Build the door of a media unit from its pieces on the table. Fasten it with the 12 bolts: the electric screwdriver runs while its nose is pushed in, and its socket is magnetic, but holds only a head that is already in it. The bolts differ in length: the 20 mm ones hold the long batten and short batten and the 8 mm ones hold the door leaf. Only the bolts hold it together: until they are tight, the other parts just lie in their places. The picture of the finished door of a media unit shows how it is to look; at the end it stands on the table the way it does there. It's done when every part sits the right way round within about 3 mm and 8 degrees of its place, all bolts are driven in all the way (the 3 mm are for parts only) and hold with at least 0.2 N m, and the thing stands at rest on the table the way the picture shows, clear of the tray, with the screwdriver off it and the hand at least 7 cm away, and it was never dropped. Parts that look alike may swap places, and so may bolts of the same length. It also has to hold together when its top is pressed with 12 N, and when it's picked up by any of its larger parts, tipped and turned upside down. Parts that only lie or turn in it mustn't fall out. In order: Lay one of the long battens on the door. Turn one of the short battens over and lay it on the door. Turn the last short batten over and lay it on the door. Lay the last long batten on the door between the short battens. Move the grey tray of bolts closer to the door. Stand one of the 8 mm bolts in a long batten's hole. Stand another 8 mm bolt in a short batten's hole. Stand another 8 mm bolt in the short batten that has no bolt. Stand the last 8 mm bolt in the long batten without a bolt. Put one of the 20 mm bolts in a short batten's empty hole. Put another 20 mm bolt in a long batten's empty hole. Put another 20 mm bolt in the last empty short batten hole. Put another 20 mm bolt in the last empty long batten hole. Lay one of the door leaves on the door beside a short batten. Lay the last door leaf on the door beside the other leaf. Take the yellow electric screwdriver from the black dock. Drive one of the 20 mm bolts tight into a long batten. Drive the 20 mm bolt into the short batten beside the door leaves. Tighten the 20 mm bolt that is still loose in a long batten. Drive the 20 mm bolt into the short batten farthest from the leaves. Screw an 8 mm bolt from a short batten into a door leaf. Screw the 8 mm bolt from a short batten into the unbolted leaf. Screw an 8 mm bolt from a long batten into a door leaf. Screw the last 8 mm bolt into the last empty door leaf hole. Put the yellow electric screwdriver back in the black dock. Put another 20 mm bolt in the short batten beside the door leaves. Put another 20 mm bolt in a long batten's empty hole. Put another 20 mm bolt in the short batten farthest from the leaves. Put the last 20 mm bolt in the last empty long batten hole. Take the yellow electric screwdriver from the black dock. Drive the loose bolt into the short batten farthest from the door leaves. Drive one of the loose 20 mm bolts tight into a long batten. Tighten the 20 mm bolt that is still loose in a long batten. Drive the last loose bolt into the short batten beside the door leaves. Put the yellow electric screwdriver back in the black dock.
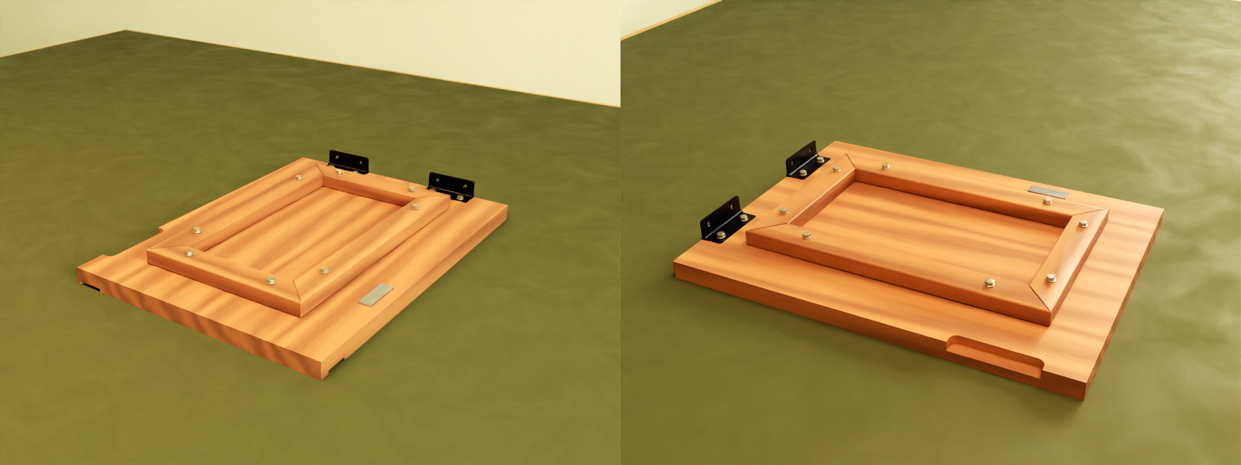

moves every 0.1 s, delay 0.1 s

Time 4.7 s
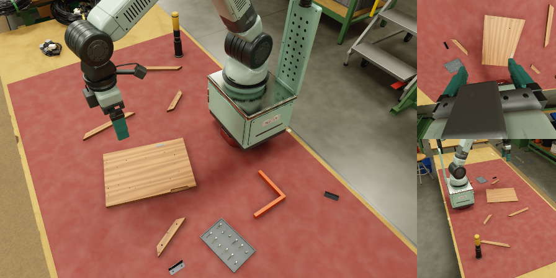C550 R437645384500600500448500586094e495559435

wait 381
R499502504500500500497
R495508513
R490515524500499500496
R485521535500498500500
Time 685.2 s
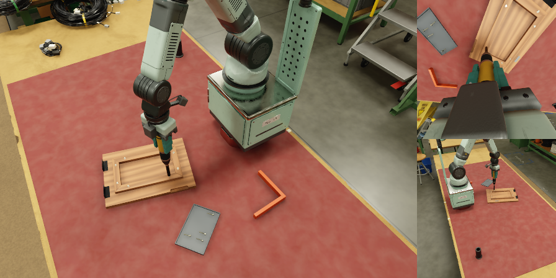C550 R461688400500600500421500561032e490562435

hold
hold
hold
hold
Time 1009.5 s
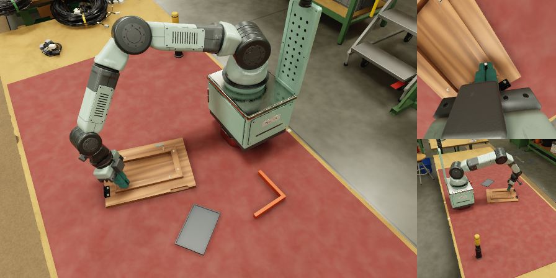C550 R424727391529595495483500401006e443615440

hold
hold
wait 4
R500500499500500500515
R500500499500500500508
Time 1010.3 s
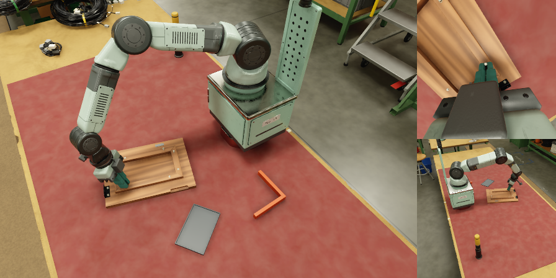C550 R424727391530595495483500401006e444615440

hold
hold
R500499501500501500500
R501492505500503500500
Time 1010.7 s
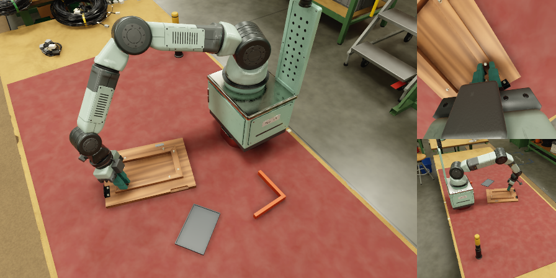C550 R425727391530595495483500402014e444615440

R501484512500506501503
R503480525500514502500
R506481538500521502505
R507481547501525501500
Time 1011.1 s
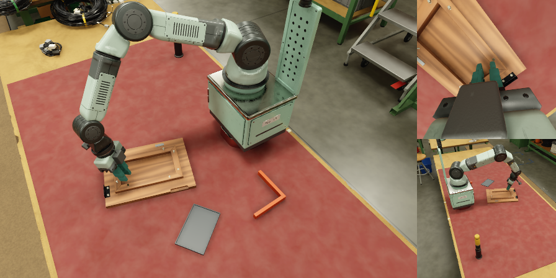C550 R426720400526596490464500407019e446603449

R507481549501526501503
R507481552501527502500
R507483550501526502500
R507483550502526501500
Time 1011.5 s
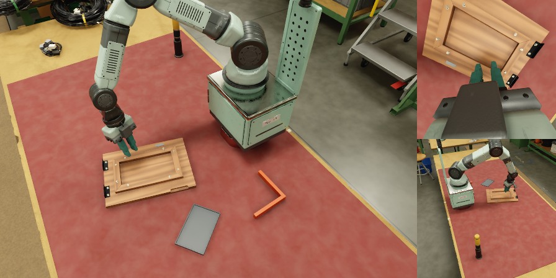C550 R429712421518597482432499427022e452588464

R507482550502526501505
R505481549502526501500
R504480550502527500500
R505481551502527500500
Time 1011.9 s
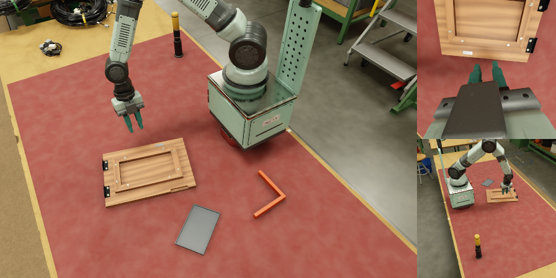C550 R431704442509597480409499458027e462577476

R507482550502526500505
R509483550503526500500
R510484552503527500503
R509484553503527500500
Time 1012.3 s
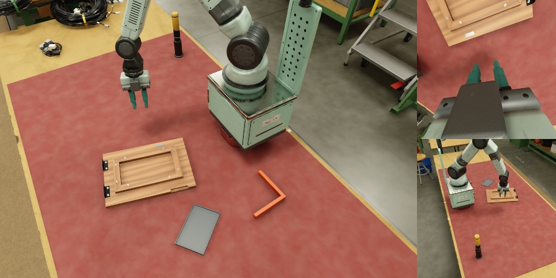C550 R434697464500598481400499496035e474568484

R508484552502526500500
R509485554502527499500
R510487555502527499505
R510488554503527499500
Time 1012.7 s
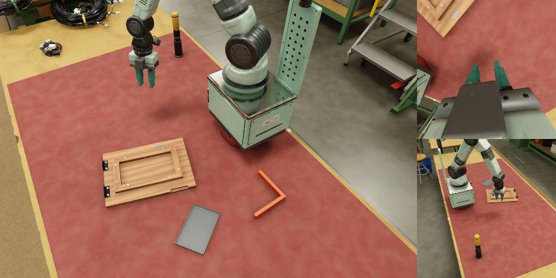C550 R438691486494599485406500534040e484563490

R510487554503527499500
R510488553502527498500
R511488554502528498505
R510488554502528498500
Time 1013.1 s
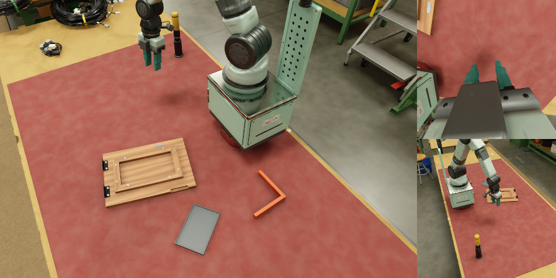C550 R442685509491599491426500568045e490561493

R508488552502527498503
R509489553502528498500
R510490553501528498500
R510491554501527498500
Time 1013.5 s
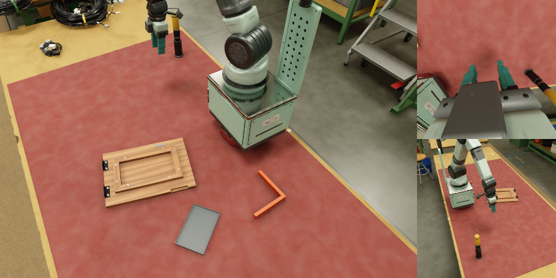C550 R446681530491600496458500591048e491561496

R509491557501528498505e492509511
R509491556501528497500
R509491556501528497503
R510491557501528498500
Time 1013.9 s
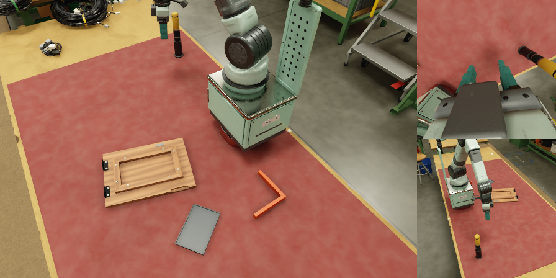C550 R450677554494600500498500600056e488566502

R510492556500527498500
R511492554500528498500
R512492551500527498505
R510492550499527498500
